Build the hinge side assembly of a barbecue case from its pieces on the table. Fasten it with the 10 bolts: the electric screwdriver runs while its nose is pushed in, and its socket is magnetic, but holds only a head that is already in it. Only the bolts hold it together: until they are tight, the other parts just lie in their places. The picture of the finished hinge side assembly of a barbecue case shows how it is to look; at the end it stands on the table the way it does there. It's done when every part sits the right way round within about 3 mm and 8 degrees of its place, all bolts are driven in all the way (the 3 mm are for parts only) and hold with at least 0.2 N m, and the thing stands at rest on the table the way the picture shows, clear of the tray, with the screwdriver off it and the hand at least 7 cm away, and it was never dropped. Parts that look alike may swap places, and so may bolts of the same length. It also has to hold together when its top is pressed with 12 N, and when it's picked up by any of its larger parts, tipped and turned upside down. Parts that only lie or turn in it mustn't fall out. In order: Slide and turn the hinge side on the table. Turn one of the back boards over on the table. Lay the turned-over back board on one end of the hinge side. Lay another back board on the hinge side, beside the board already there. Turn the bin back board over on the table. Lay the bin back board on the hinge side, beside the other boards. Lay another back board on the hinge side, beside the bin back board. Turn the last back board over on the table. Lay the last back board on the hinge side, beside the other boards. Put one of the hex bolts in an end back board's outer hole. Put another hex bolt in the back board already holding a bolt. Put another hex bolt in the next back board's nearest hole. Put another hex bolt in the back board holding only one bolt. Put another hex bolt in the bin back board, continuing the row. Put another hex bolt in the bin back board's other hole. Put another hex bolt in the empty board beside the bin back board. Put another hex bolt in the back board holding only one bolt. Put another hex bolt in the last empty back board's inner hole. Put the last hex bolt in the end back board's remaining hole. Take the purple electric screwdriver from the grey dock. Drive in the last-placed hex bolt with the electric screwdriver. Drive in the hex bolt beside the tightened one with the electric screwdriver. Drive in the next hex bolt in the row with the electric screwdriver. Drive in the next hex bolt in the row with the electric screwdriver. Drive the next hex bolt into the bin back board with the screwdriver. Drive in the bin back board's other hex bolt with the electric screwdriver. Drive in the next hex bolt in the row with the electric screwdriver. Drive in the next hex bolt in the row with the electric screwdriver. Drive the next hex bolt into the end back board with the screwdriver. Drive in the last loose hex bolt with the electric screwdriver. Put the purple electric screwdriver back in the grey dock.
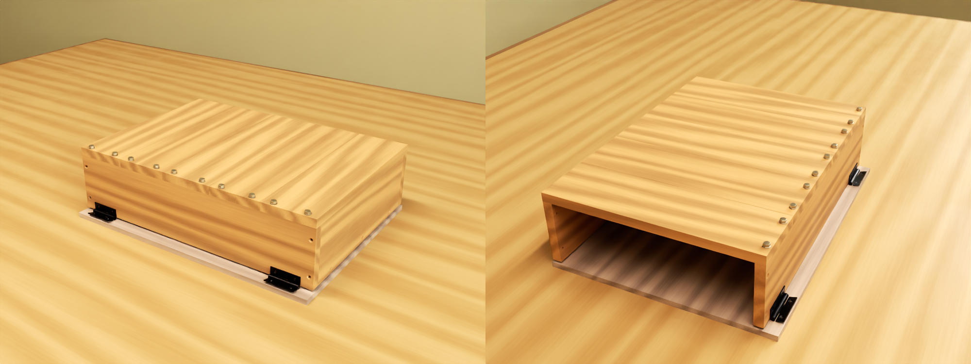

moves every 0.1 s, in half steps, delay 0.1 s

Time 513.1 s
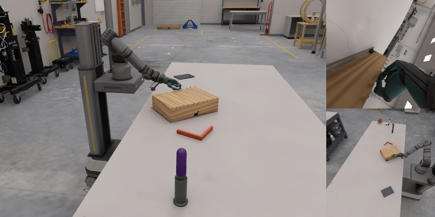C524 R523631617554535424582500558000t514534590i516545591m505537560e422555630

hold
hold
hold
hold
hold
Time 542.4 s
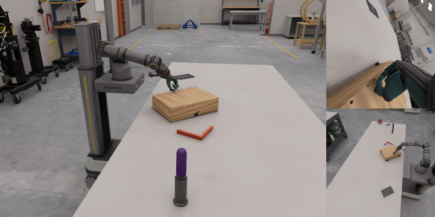C524 R515632613521595478572500569000t514535591i516545592m506537559e416570624

hold
hold
R500500500498500498500
R500498502494500494500
R500498502489500489500
R498498502487500487500
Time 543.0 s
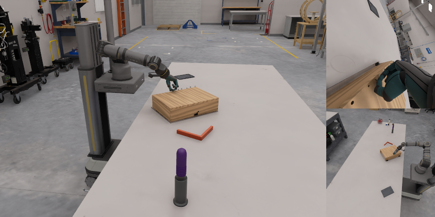C524 R515632613523594476572500569000t514535591i516545592m506537559e415569624

R498500504483500485500
R498500504481500483500
R498498504481500481500
R498498502481500481500
R498500502481500481500
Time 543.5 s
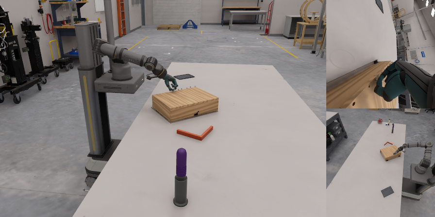C524 R515631613534586463573500569000t514535591i516545592m506537559e409568626

R498500504479500481500
R498500504479500481500
R498500504479500481500
R500502504481500481500
R500502504481500481500
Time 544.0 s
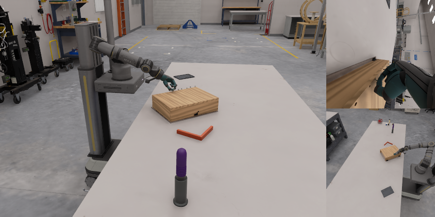C524 R515631613547573450573500569000t515535591i516545592m506537559e405565629

R498502502481500481500
R498502502479500481500
R500502502479500481500
R500502504479500481500
R500502504481498483500
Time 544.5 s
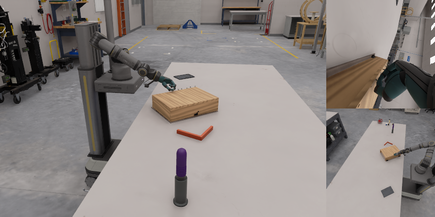C524 R515631613556557440573500568000t515535591i516545592m506537559e406560631

R498502502483500485500
R500502502485500487500
R500502502487500487500
R500502500491500491500
R500502500494500494500
